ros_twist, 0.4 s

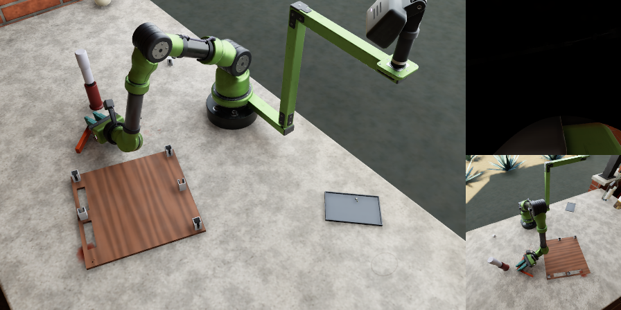R 391 -211 39, 12 -96 -24, 99 13 0, 20. Camera 659 857 970, -41 -54 -74, -79 61 0

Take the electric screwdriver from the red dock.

twist: {linear: {x: -0.045, y: 0.014, z: 0.076}, angular: {x: 0.23, y: -0.04, z: -0.09}}
gripper: {position: 0.060}
